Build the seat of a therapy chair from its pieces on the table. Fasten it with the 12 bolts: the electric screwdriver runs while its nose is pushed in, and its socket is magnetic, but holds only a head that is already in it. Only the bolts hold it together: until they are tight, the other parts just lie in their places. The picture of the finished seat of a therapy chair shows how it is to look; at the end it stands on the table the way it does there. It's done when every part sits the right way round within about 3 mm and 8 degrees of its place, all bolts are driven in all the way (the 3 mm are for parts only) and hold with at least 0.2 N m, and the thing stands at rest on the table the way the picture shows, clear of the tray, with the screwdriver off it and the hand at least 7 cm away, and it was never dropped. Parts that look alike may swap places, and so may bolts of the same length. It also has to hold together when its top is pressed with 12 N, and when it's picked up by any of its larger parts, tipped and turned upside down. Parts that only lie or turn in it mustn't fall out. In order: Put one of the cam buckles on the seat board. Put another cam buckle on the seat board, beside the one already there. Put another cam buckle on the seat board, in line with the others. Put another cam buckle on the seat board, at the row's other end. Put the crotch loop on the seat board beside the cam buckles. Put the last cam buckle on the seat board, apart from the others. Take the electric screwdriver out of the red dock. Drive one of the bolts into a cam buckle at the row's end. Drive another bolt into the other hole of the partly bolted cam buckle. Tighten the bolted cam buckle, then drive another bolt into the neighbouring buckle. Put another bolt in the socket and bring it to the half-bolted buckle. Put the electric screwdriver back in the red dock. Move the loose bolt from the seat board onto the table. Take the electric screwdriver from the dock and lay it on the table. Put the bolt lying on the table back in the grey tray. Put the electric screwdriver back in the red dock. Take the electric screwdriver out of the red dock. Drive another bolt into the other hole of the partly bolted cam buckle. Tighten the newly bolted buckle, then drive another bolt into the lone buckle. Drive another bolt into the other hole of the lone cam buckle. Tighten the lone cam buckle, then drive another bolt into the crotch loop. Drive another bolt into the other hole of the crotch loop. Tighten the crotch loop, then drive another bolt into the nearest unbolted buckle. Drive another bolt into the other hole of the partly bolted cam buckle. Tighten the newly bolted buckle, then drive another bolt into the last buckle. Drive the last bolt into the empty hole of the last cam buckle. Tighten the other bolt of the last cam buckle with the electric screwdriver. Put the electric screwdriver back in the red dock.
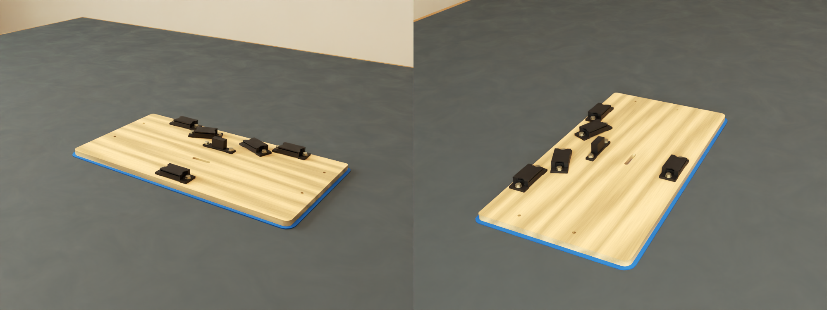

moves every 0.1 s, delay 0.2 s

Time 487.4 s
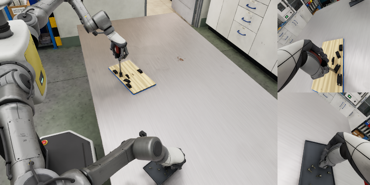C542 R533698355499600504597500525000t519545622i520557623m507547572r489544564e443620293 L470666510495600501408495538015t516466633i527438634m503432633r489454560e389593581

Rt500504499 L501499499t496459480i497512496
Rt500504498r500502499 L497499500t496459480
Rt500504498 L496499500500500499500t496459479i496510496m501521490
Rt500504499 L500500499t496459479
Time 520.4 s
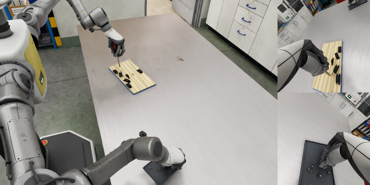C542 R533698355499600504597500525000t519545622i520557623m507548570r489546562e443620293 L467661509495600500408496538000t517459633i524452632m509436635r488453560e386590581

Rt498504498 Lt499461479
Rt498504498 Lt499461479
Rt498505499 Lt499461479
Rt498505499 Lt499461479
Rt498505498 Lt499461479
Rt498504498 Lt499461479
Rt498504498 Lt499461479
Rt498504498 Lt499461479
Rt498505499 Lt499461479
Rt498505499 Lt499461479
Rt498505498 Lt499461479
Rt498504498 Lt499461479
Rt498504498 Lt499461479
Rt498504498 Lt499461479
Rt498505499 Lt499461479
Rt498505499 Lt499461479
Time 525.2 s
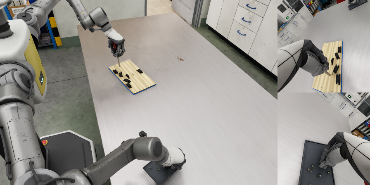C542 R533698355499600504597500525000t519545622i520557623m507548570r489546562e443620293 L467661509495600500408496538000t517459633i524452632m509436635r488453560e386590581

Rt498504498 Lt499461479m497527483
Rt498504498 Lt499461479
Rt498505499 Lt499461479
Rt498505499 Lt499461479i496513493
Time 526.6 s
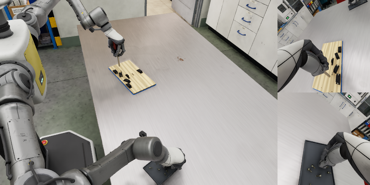C542 R533698355499600504597500525000t519545622i520557623m507548570r489546562e443620293 L467661509495600500408496538000t517458633i523451632m507437635r488453559e386590581

Rt498505499 L499493500t498461479
Rt498505499 L500488504500501500500t498461479
Rt498505498 L501483511500502500500t498461479m498526484
Rt498504498 L502479522500504500500t498461479
Rt498504498 L503477534499507501500t498461479
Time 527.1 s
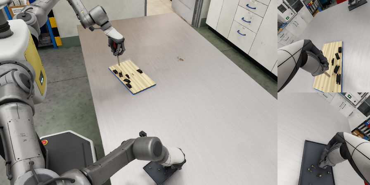C542 R533698355499600504597500525000t519545622i520557623m507548570r489546562e443620293 L467658510495600500408496539000t517458633i523451632m507437635r488453559e383587581

Rt498504498 L502477543498508501500t498461479
Rt498505499 L501478546498509501500t498461479i497515492
Rt498505499 L499481547499510502500t498461479
Rt498505499 L497483548499510502500t497461479m498525484
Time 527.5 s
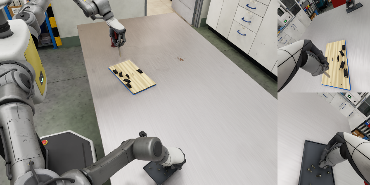C542 R533698355499600504597500525000t519545622i520557623m507548570r489546562e443620293 L469649526494600498412496548000t517458633i523451632m507438635r488453559e373581581

Rt498504498 L494484549499510502500t497460479
Rt498504498 L492485549499510502500t497460478
Rt498504498 L490487548499510502500t497460478e497500499
Rt498504498 L488489549499510502500t497460479
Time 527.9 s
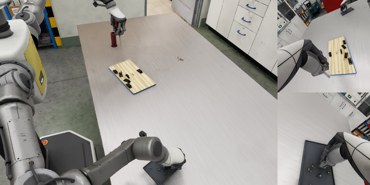C542 R533698355499600504597500525000t519545622i520557623m507548570r489546562e443620293 L467642547492600497421496561000t517459633i523450633m507438634r488453559e367581581

Rt498505499 L487491548499511502500t497460479
Rt498505499 L485494548499511503500t497460479
Rt498505499 L484497547500511503500t497460478i497515491
Rt498504498 L482500547500511504500t497460478m497523485e514503500
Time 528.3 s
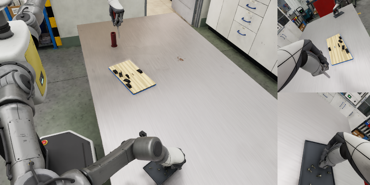C542 R533698355499600504597500525000t519545622i520557623m507548570r489546562e443620293 L462638568490599496432496573000t517458633i523450633m507439634r488453559e367582581

Rt498504498 L481501546500512504500t497460478
Rt498504498 L481503545500512503500t497460478i496515492
Rt498504498 L483504539500510503500t497460478m496521487
Rt498505498 L487504528500507503500t497460478
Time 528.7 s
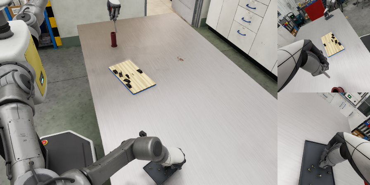C542 R533698355499600504597500525000t519545622i520557623m507548570r489546562e443620293 L454638589486599496445496584000t517458633i524451632m509440634r488453559e372584582

Rt498504498 L492502516501504503500t497460478
Rt498505499 Lt497460478
Rt498505499 L498499500501501501500t497460478
Rt498505499 L499498499t497460478
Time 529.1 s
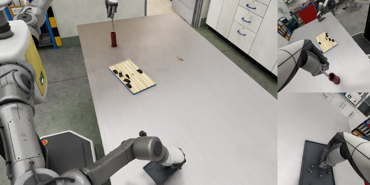C542 R533698355499600504597500525000t519545622i520557623m507548570r489546562e443620293 L450639600483599497453495588000t517458633i524451633m509440634r488453560e376586582

Rt498504498 Lt497460478
Rt498504498 Lt497460478
Rt498504498 Lt497460478
Rt498504498 Lt497460478
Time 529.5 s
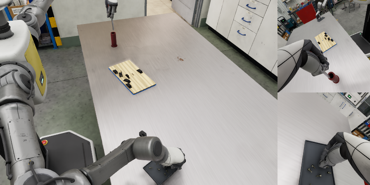C542 R533698355499600504597500525000t519545622i520557623m507548570r489546562e443620293 L450639600483598497454494588000t517458633i524451633m509440634r488453560e376586582

Rt498504498 Lt497460478
Rt498504498 Lt497460478
Rt498505499 Lt497460478
Rt498505499 Lt497460478
Rt498505499 Lt497460478
Rt498504498 Lt497460478
Rt498504498 Lt497460478
Rt498504498 Lt497460478
Rt498504498 Lt497460478m496520488
Rt498504498 Lt497460478
Rt498504498 Lt497460478
Rt498505499 Lt497460478
Rt498505499 Lt497460478
Rt498505499 Lt497460478
Rt498504498 Lt497460478
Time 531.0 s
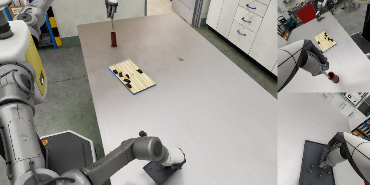C542 R533698355499600504597500525000t519545622i520557623m507548570r489546562e443620293 L450639600483598497454494588000t517458633i524451633m508440634r488453560e376586582

Rt498504498 Lt497460478
Rt498504498 Lt497460478
Rt498504498 Lt497460478
Rt498504498 Lt497459478
Rt498504498 Lt497459478
Rt498505499 Lt497460478
Rt498505499 Lt497460478
Rt498505499 Lt497460478
Rt498504498 Lt497460478
Rt498504498 Lt497460478
Rt498504498 Lt497460478
Rt498504498 Lt497460478
Rt498504498 Lt497460478
Rt498504498 Lt497460477
Rt498505499 Lt497460477
Rt498505499 Lt497460477
Rt498505499 Lt497460477
Rt498504498 Lt497460477
Rt498504498 Lt497460477
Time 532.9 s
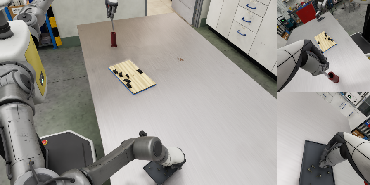C542 R533697355499600504597500525000t519545622i520557623m507548570r489546562e443620293 L450639600483598497454494588000t517457633i524450633m508440634r488453560e376586582

Rt498504498 Lt497460477
Rt498504498 Lt497460477
Rt498504498 Lt497460477
Rt498504498 Lt497460477
Rt498505499 Lt497460477
Rt498505499 Lt496460477
Rt498505499 Lt496460477
Rt498504498 Lt496460477
Rt498504498 Lt496460477
Rt498504498 Lt496460477
Rt498504498 Lt496460477
Rt498504498 Lt496460477
Rt498504498 Lt496460477
Rt498505499 Lt496460477
Rt498505499 Lt496460477
Rt498505499 Lt496460477
Rt498504498 Lt496460477
Rt498504498 Lt496459477
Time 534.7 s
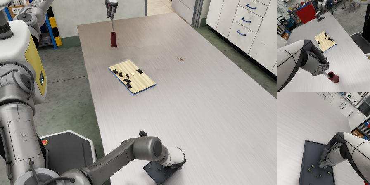C542 R533698355499600504597500525000t519545622i520557623m507548570r489546562e443620293 L450639600483598497454494588000t517457633i524450633m508440634r488453559e376586582

Rt498504498 Lt496459477m497520489
Rt498504498 Lt496459477
Rt498504498 Lt496460477m497521488
Rt498504498 Lt496460477m498522486
Rt498505499 Lt496460477
Rt498505499 Lt496460477i495516491m497520488
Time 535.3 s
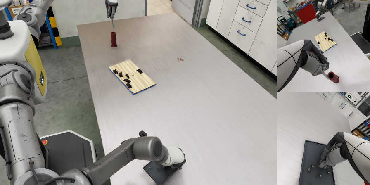C542 R533698355499600504597500525000t519545622i520557623m507548570r489546562e443620293 L450639600483598497454494588000t517457633i525450633m507440634r488453559e376586582

Rt498505499 Lt496459477m497518489
Rt498504498 Lt496459476
Rt498504498 Lt496459477
Rt498504498 Lt496459477m498519488
